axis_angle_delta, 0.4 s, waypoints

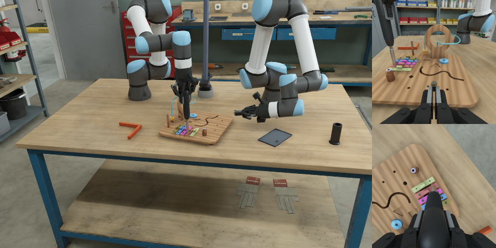R 550 -4 213, 2 1 -100, 73 -68 1, 30. L 443 241 98, -17 -96 -22, -98 17 1, 2. Camera 1915 318 796, -87 -21 -46, -21 98 -5

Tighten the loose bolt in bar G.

right position: 0.0 0.0 -0.4; gripper: 2.1
left gripper: 0.0
